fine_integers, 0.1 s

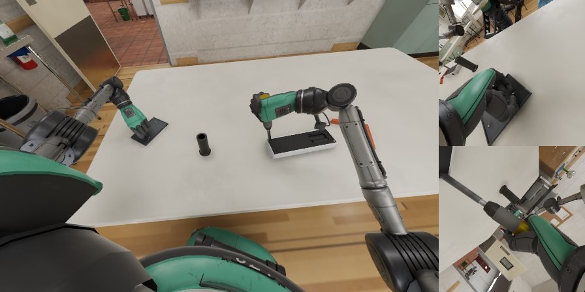R 547 72 188, 66 72 -20, -74 58 -35, 0, tips 36 65 102, 20 35 71, 6 35 70, -9 31 65, -22 30 61. L 415 529 1, -1 -3 -100, 53 85 -3, 1, tips 18 -35 106, 18 -59 108, 7 -43 74, -9 -40 66, -21 -39 59. Base. Head 20 46. Camera 140 28 498, 53 24 -81, 34 -94 -5
54688,7150,18773,-9980,14803,3361,0,3643,6489,10248,1962,3543,7071,550,3459,6963,-903,3111,6487,-2174,3031,6127,41498,52867,103,-8579,-30170,495,135,1774,-3455,10637,1822,-5867,10802,660,-4312,7367,-950,-4001,6583,-2111,-3893,5931,0,0,0,3475,8030

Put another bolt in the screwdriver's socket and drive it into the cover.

54169,7908,18167,-10441,14656,2780,0,3424,7018,9957,2073,4346,5578,544,4471,5679,-1015,4309,5240,-2093,3834,4559,41509,52849,57,-8576,-30166,497,141,1779,-3454,10640,1809,-5889,10812,656,-4311,7376,-954,-4007,6549,-2078,-3906,5911,0,1,0,3472,8031
